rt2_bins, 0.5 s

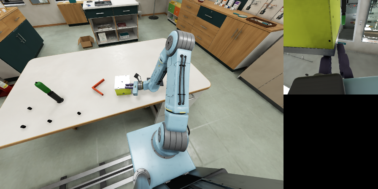R 490 129 864, 37 92 -10, -93 35 -13, 12. Base. Camera 9 163 1407, 55 -17 -81, -30 -95 0

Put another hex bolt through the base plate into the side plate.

0 129 128 129 128 128 128 211 128 128 128
